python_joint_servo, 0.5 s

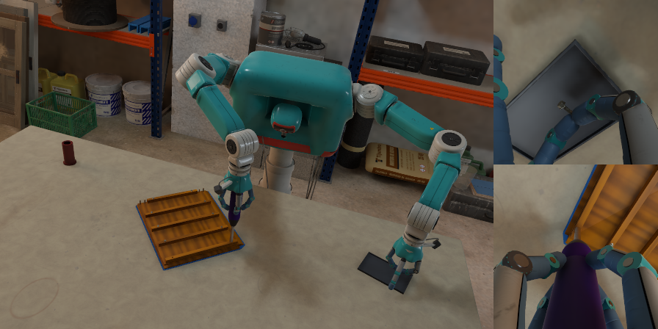R joints 108 28 -109 68 -58 67 30, 542 -79 166, 0 2 -100, -94 -34 0, 29, tips 0 -21 122, 21 0 122, 0 22 122, -21 0 122. L joints 61 68 -74 79 -91 70 92, 499 442 29, 0 -1 -100, 37 93 0, 0, tips 0 6 110, 82 0 119, 0 -5 111, -81 0 119. Torso joints 410. Base. Camera 1486 69 915, -84 -12 -53, -21 97 12
right.servo_j([1.882, 0.488, -1.900, 1.186, -1.008, 1.178, 0.531])
right.gripper.move(0.029)
right.move_thumb(0.000, -0.021, 0.122)
right.move_index(0.021, 0.000, 0.122)
right.move_middle(0.000, 0.022, 0.122)
right.move_ring(-0.021, 0.000, 0.122)
left.servo_j([1.058, 1.188, -1.291, 1.378, -1.589, 1.221, 1.598])
left.gripper.move(0.000)
left.move_thumb(0.000, 0.006, 0.110)
left.move_index(0.082, 0.000, 0.119)
left.move_middle(0.000, -0.005, 0.111)
left.move_ring(-0.081, 0.000, 0.119)
torso.move(0.410)
base.move(0.000, 0.000, 0.000)

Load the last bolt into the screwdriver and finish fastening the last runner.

right.servo_j([1.876, 0.485, -1.902, 1.185, -1.010, 1.173, 0.531])
right.gripper.move(0.014)
right.move_thumb(0.001, 0.003, 0.109)
right.move_index(-0.013, 0.000, 0.099)
right.move_middle(0.006, -0.010, 0.101)
right.move_ring(0.010, 0.000, 0.103)
left.servo_j([1.153, 1.150, -1.232, 1.477, -1.550, 1.279, 1.179])
left.move_thumb(0.000, 0.002, 0.108)
left.move_middle(0.000, 0.001, 0.106)
left.move_ring(-0.076, 0.000, 0.122)
